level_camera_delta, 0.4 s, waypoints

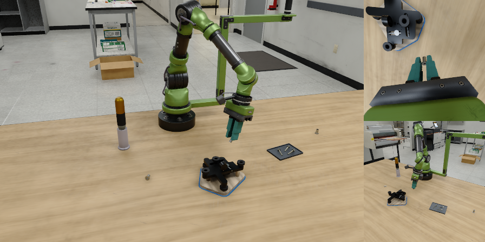R 182 543 972, -18 97 -13, -60 0 80, 15. Camera 1404, 0 45 89, 100 0 0

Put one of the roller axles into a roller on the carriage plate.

R459498446522527463485
